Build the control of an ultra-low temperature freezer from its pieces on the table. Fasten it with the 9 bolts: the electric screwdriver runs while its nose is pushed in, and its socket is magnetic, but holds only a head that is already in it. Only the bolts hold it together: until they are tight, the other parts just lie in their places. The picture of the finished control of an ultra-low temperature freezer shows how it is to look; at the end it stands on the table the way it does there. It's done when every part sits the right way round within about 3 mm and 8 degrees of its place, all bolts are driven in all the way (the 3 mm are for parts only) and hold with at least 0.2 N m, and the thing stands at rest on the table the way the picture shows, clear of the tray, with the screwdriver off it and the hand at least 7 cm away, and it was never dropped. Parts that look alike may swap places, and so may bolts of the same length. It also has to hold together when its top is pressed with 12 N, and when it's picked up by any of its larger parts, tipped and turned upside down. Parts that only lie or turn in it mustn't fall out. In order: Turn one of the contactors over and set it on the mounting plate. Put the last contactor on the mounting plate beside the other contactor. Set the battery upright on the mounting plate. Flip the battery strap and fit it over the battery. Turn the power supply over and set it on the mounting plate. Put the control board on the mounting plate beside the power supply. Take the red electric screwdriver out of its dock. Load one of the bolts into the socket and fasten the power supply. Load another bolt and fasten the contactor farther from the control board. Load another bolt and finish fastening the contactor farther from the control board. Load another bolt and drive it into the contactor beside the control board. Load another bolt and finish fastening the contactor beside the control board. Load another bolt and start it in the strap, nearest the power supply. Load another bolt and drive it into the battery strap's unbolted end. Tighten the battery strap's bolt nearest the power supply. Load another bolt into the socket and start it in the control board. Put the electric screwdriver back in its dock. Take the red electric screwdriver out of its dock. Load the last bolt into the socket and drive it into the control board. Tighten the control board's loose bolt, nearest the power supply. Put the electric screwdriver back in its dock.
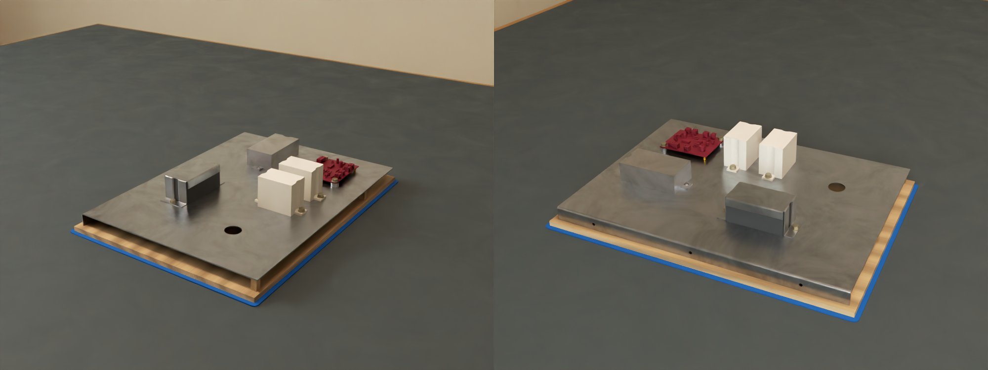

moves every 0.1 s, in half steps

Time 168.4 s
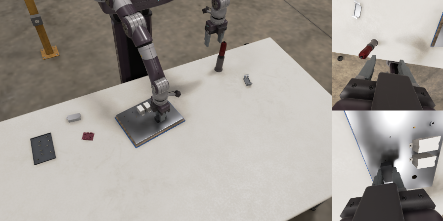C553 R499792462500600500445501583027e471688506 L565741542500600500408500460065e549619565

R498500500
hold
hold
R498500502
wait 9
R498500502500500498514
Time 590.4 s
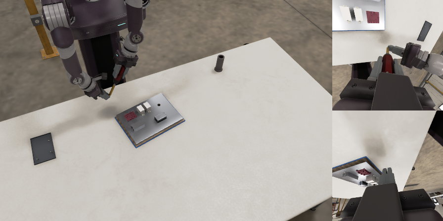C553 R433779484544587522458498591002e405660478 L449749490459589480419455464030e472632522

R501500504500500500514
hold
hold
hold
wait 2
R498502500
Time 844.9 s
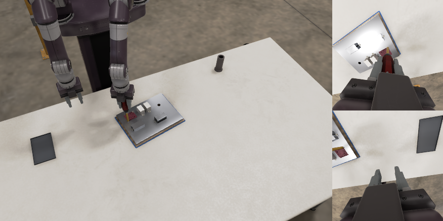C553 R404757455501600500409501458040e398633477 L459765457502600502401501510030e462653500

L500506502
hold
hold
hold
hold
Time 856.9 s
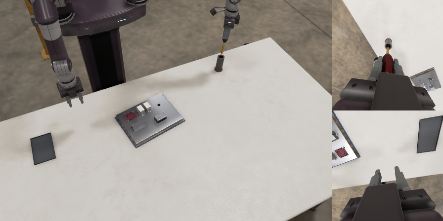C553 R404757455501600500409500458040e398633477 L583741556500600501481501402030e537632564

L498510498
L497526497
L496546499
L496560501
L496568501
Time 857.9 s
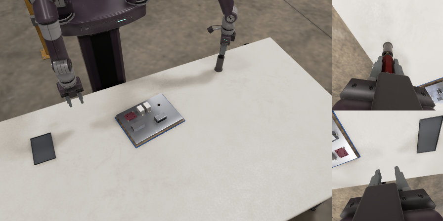C553 R404757455501600500409500458040e398633477 L583767555499600501481501402030e544652563

L496510501
L496504501
L498500500
hold
hold
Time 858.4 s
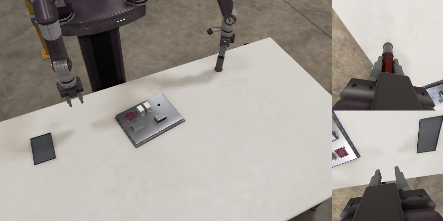C553 R404757455501600500409500458040e398634477 L583769556499600501481501402030e545654563

hold
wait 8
L498498500500500498524
hold
hold
hold
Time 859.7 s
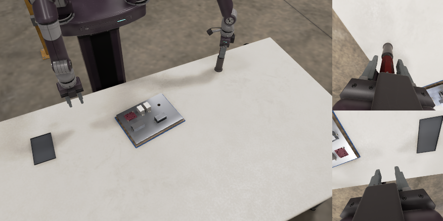C553 R404757455501600500409500458040e398634477 L583769555500600501481501402054e545654562

L496494501
L498480500
L498462500
L498440500
L496426501
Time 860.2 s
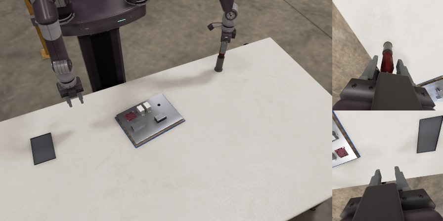C553 R404757455500600500409500458040e398634477 L583760555501600501481501402054e543648563

L497420503
L498426502
L498442500
L498458500
L498478500
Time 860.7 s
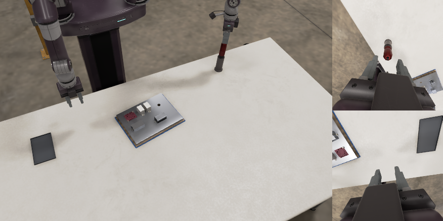C553 R404757455501600500409500458040e398634477 L583744555501600501481501402054e538635564

hold
hold
hold
hold
hold
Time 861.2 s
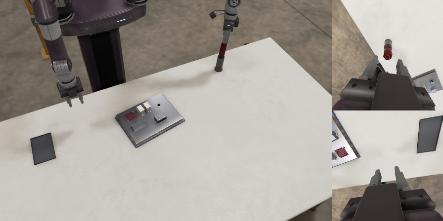C553 R404757455501600500409500458040e398633477 L583744555500600501481501402054e538635564

hold
hold
hold
hold
hold
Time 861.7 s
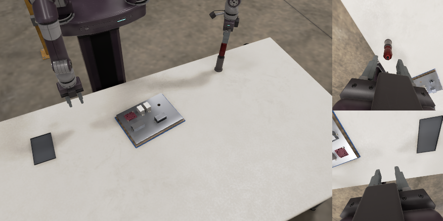C553 R404757455501600500409500458040e398633477 L583744555500600501481501402054e538635564

done
